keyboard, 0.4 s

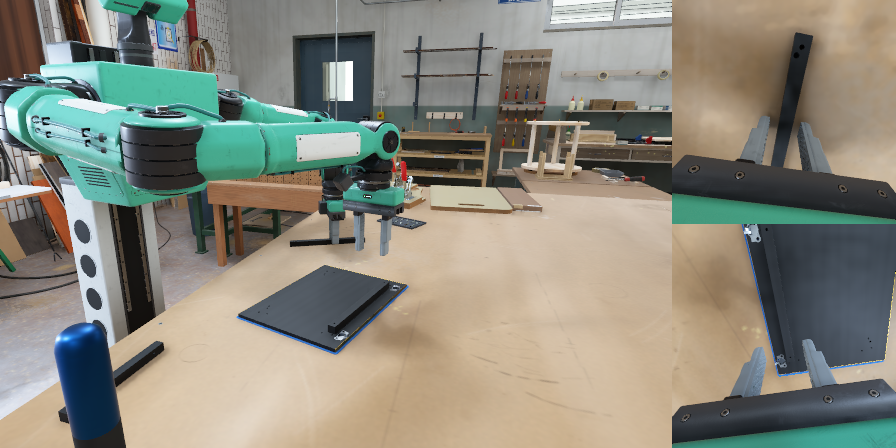R 72 264 757, 0 100 -1, -85 0 53, 44. L -5 372 1148, 0 100 0, 18 0 -98, 34. Base. Camera 391, 0 28 96, 100 0 0

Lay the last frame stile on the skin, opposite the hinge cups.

L> d1 f2
